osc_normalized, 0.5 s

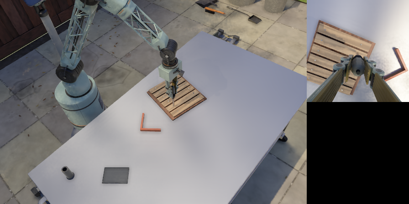R 622 -324 170, 0 -2 -100, -83 -56 1, 30. Base. Camera 367 -1346 1404, 8 62 -78, 96 -25 -10

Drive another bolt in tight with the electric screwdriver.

[-0.012, 0.025, -0.033, 0.004, -0.008, -0.002, 0.83, 0.000, 0.000, 0.000]
